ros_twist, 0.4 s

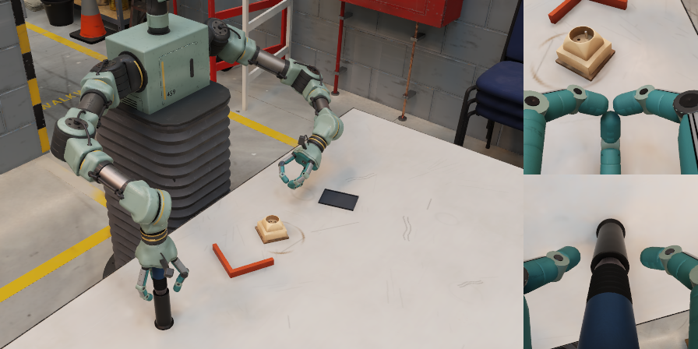R 536 -526 127, 1 0 -100, -82 -57 -1, 61, tips 0 -39 147, 33 19 146, -34 19 146. L 485 61 83, -1 -88 -48, -87 -23 44, 6, tips 0 11 133, 10 -6 133, -10 -6 132. Base. Camera 1404 -1256 1204, -51 65 -56, 78 62 2

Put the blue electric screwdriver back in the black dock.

right_twist: {linear: {x: 0.002, y: 0.002, z: 0.126}, angular: {x: 0.00, y: 0.00, z: 0.00}}
right_gripper: {position: 0.062}
right_thumb: {thumb_x: 0.000, thumb_y: 0.000, thumb_z: 0.000}
right_index: {index_x: 0.000, index_y: 0.000, index_z: 0.000}
right_middle: {middle_x: 0.000, middle_y: 0.000, middle_z: 0.000}
left_twist: {linear: {x: 0.000, y: 0.000, z: 0.000}, angular: {x: 0.00, y: 0.00, z: 0.00}}
left_gripper: {position: 0.006}
left_thumb: {thumb_x: 0.000, thumb_y: 0.000, thumb_z: 0.000}
left_index: {index_x: 0.000, index_y: 0.000, index_z: 0.000}
left_middle: {middle_x: 0.000, middle_y: 0.000, middle_z: 0.000}
cmd_vel: {linear: {x: 0.000, y: 0.000}, angular: {z: 0.000}}
